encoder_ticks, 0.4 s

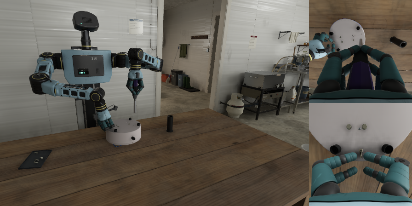R joints 70 14 -89 78 -102 73 -127, 471 32 848, -3 19 -98, 98 19 0, 11, tips 19 -14 109, 19 13 109, -19 14 109, -19 -15 109. L joints 80 55 -67 112 -88 106 147, 436 214 1049, -2 -3 -100, -1 100 -3, 1, tips 19 8 129, 19 -9 129, -19 -8 129, -19 9 129. Torso joints 718. Base. Camera 1443 -146 1320, -86 42 -30, 43 90 2
2848,2202,1032,2936,890,2879,605,11,19,-14,109,19,13,109,-19,14,109,-19,-15,109,2956,2669,1291,3318,1043,3252,3722,1,19,8,129,19,-9,129,-19,-8,129,-19,9,129,718,0,0,2048

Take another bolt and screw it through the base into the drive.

2846,2204,1030,2934,890,2877,601,10,19,-13,108,19,11,108,-19,12,108,-19,-12,108,2957,2668,1292,3318,1044,3254,3722,0,18,-3,123,19,14,116,-19,13,117,-19,-13,117,719,0,0,2048
